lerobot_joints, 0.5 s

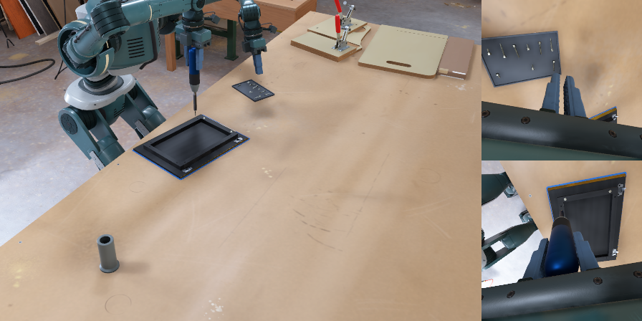R joints 129 23 -101 109 -55 85 0, 348 -45 231, 0 -1 -100, 99 -17 0, 35. L joints 102 65 -98 120 -93 77 104, 438 246 110, 26 -10 -96, 71 -66 26, 8. Torso joints 262. Base. Camera 1247 -1395 991, -39 72 -58, 88 48 2
{"right_j1.pos": 129.0, "right_j2.pos": 23.3, "right_j3.pos": -101.3, "right_j4.pos": 108.9, "right_j5.pos": -54.6, "right_j6.pos": 85.1, "right_j7.pos": -0.2, "right_grip.pos": 32, "left_j1.pos": 102.2, "left_j2.pos": 65.1, "left_j3.pos": -97.7, "left_j4.pos": 120.5, "left_j5.pos": -92.7, "left_j6.pos": 77.0, "left_j7.pos": 103.8, "left_grip.pos": 7, "t1.pos": 261.9, "forward.pos": 0.0, "left.pos": 0.0, "turn_left.pos": 0.0}

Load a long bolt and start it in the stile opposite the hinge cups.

{"right_j1.pos": 129.1, "right_j2.pos": 23.4, "right_j3.pos": -101.3, "right_j4.pos": 108.9, "right_j5.pos": -54.6, "right_j6.pos": 85.1, "right_j7.pos": -0.2, "right_grip.pos": 0, "left_j1.pos": 95.4, "left_j2.pos": 58.9, "left_j3.pos": -101.9, "left_j4.pos": 109.6, "left_j5.pos": -90.2, "left_j6.pos": 81.7, "left_j7.pos": 113.6, "left_grip.pos": 8, "t1.pos": 262.2, "forward.pos": 0.0, "left.pos": -0.1, "turn_left.pos": 0.0}
